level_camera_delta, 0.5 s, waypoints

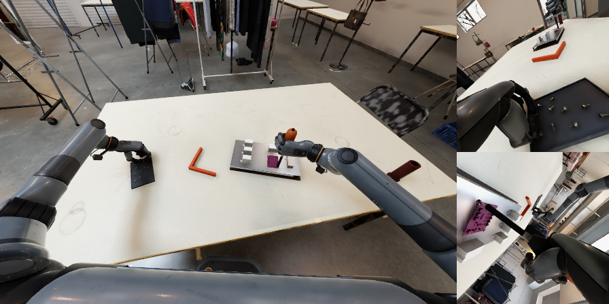R 203 427 437, -22 10 97, -97 7 -23, 0, tips 38 57 106, 24 36 71, 6 35 70, -12 32 65. L -411 599 440, 16 98 -11, -84 8 -54, 0, tips 17 -37 107, 25 -56 109, 6 -44 75, -13 -40 67. Base. Camera 601, 0 77 64, 100 0 0

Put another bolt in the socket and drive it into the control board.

R501500500500500500500t499504498i501510485m501510488r499511487 L500501500500500500500t500497501i500505500m500500499r500500500
